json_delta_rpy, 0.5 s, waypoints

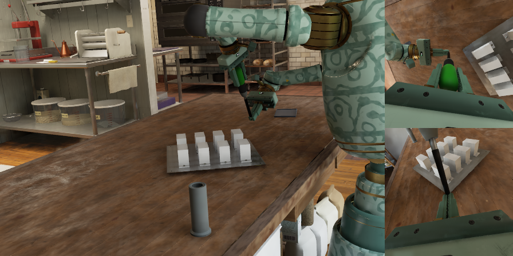R 521 34 80, -22 81 -54, 97 26 0, 2. L 498 115 237, 10 -40 -91, -5 91 -41, 34. Base. Camera -632 1230 476, 76 -60 -25, -63 -78 -7

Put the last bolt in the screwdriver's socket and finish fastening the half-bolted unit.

{"right": {"position": {"x": 0.3, "y": -0.2, "z": 0.0}, "grip": 0.12}, "left": {"position": {"x": -0.1, "y": 0.7, "z": 1.4}, "rotation": {"roll": 0.1, "pitch": 0.2, "yaw": -0.1}, "grip": 0.01}}
